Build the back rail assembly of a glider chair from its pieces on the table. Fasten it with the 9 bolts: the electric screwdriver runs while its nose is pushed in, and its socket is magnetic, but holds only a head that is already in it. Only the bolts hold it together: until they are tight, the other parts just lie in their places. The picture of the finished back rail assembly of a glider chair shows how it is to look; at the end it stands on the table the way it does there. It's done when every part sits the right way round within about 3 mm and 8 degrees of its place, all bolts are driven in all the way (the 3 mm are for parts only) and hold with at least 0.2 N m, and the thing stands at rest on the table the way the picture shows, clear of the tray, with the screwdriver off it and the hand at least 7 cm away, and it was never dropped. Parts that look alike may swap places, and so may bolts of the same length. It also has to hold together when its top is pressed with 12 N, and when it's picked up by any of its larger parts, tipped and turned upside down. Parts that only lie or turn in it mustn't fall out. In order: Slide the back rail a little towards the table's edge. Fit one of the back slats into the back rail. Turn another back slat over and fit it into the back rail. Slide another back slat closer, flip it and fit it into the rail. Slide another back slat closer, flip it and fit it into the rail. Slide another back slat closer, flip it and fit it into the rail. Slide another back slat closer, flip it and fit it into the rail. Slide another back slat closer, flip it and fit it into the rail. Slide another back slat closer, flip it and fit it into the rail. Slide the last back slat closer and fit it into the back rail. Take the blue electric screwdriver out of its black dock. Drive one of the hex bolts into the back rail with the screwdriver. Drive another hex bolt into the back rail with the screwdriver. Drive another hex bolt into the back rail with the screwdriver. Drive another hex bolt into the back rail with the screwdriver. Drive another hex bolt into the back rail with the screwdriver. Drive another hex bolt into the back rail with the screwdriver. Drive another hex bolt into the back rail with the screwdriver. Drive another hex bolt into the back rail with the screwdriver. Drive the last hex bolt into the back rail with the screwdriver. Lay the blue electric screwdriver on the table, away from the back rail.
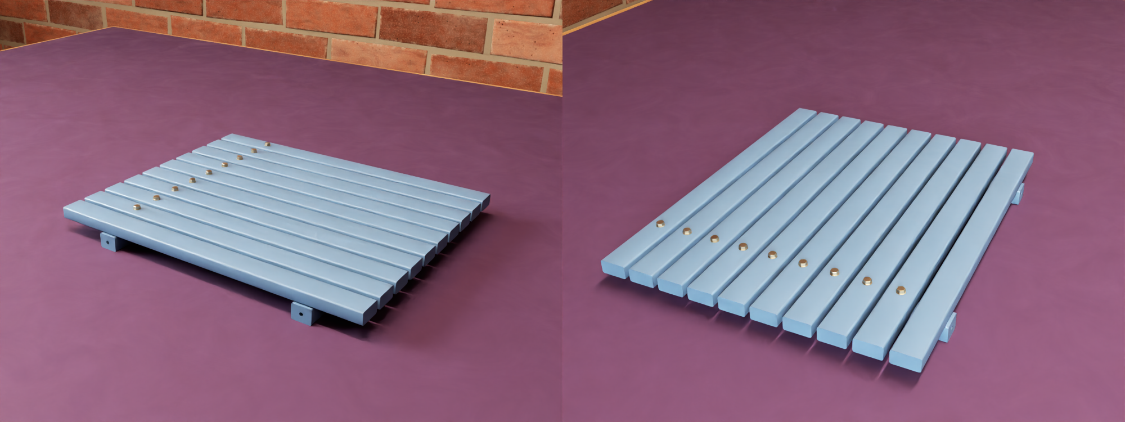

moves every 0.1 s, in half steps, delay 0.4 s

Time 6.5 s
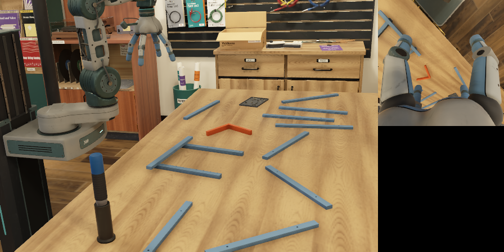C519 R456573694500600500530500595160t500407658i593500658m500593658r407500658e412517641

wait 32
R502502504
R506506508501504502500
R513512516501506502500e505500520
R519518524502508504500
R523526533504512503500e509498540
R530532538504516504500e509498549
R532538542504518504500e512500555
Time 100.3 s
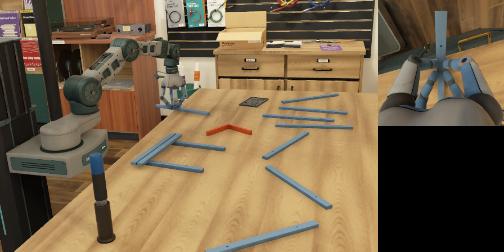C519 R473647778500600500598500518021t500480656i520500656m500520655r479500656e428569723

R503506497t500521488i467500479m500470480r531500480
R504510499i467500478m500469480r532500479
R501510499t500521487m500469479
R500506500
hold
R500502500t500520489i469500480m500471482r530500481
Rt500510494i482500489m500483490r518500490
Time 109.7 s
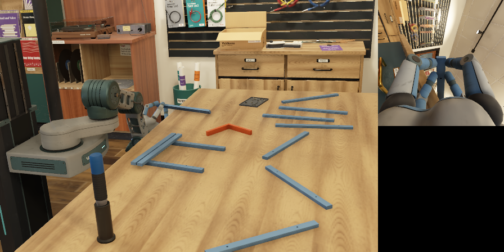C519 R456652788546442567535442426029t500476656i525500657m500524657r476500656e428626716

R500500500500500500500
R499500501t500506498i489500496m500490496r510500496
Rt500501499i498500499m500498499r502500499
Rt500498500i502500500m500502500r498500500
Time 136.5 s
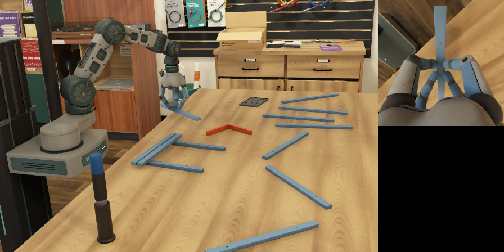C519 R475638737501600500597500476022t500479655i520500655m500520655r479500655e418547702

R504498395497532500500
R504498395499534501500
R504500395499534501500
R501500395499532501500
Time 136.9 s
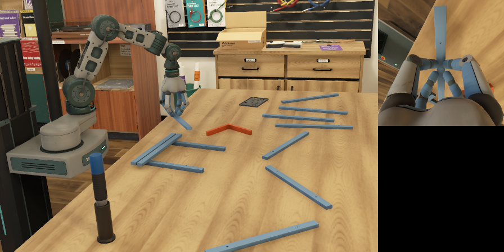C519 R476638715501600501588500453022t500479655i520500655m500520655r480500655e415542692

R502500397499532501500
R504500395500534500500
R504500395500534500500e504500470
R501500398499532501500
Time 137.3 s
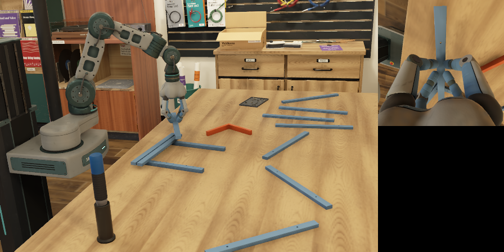C519 R477638693500600500574500433022t500479655i520500655m500520655r480500655e414539684

R502500405499530501500
R505500414497526500500
R502500428497522500500
R500500443500518500500
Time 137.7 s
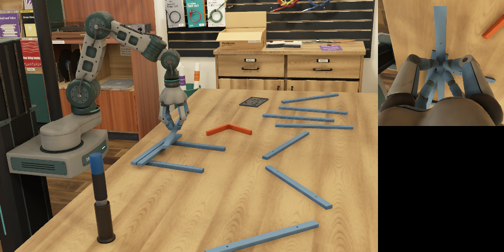C519 R477638671500600500556500417022t500479655i520500655m500520655r480500655e414538676

R500502458500514500500
R502508470500510500500
R502512484
R500514492497502500500
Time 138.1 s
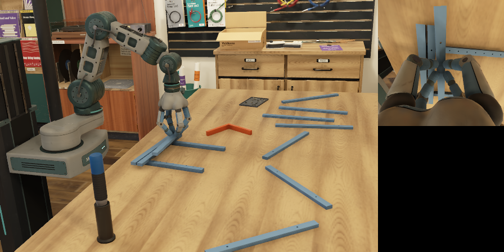C519 R478638654500600500540500408022t500479655i520500655m500520655r480500655e417537671

R500510497
R499506501
R500504500
R500502500
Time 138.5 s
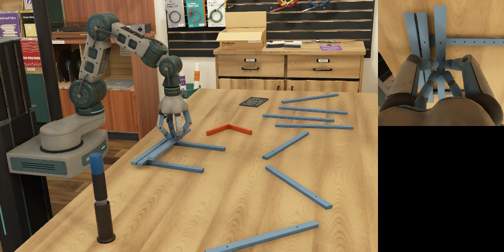C519 R478640648500600500534500406022t500479655i520500655m500520655r480500655e419538668

hold
hold
hold
hold
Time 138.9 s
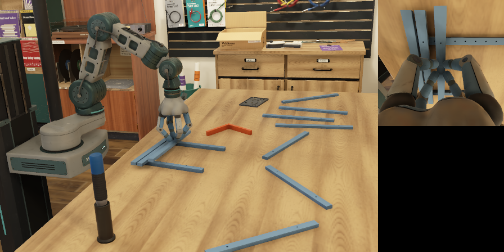C519 R478641648500600499534499406022t500479655i520500655m500520655r480500655e420538668

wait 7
R499500501501500501500
R496500501506502503500
R494502500506502503500
R493502499504502504500
R492502500506500506500
R493500501506500506500
R493500499506502506500
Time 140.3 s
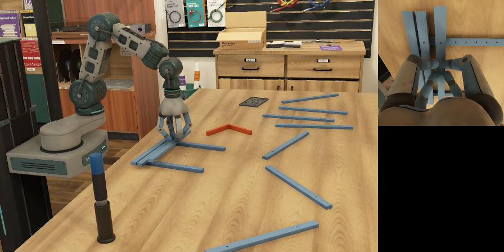C519 R478641649499600501534501406022t500479655i520500655m500520655r480500655e420538667

R493502501506502503500
R494502500506500503500
R494502500503500503500
R497502500503500503500
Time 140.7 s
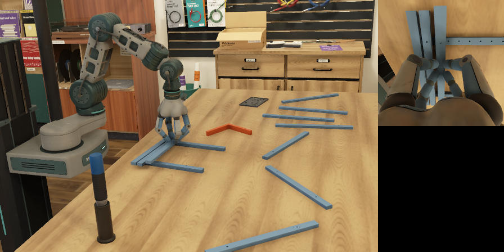C519 R476642649496600504533506406022t500479655i520500655m500520655r480500655e421539666

R499504501
R500504500
R500506500
hold
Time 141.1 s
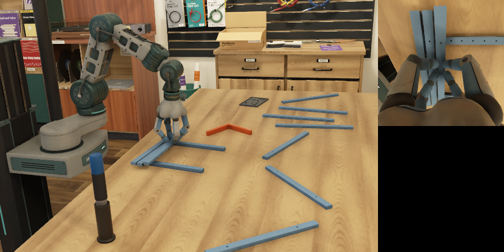C519 R475642649493599508532510406022t500479655i520500655m500520655r480500655e422539664

hold
hold
hold
hold
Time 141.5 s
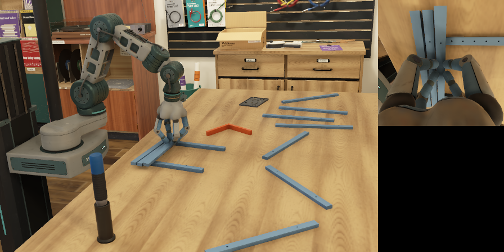C519 R475643649493599509532511406022t500479655i520500655m500520655r480500655e423539664

hold
R499500499t500505498i492500496m500490495r510500495
R499502499t500503499i494500497m500492496r508500496
R499502499t500502499i495500498m500494497r506500497
R499504499i496500499m500495498r505500498
Rt500501500i497500499m500496498
Ri498500499r504500498
Rm500497499
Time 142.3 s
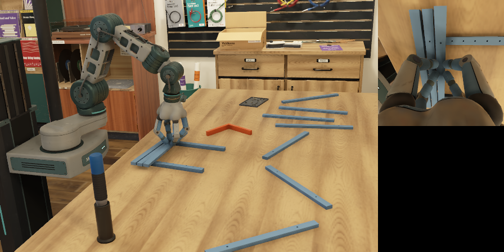C519 R474644649492599509532511406022t500479655i520500655m500520655r480500655e423539664

Rt500501500r503500499
Ri499500499
Rt500500499
hold
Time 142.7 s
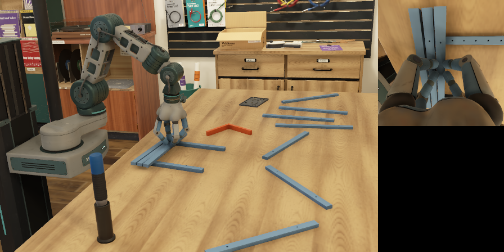C519 R474644649492599509532511406023t500479656i520500655m500520655r479500655e423539664

Rm500498499
Rt500499500i500500501m500499499r502500499
Rt500499501i502500501m500501500r500500499
Rt500498501i503500501r499500500
Ri503500501m500502501r498500501
Rt500499501m500501501
Rt500498501i502500501m500503501r497500501
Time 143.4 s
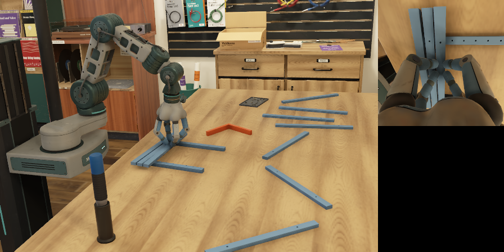C519 R474644649492599509532511406023t500478655i520500655m500521655r479500656e423539664

Rt500496501i505500501m500505501r495500501
Rt500495501i506500501m500507501r493500501
Rm500506501
hold
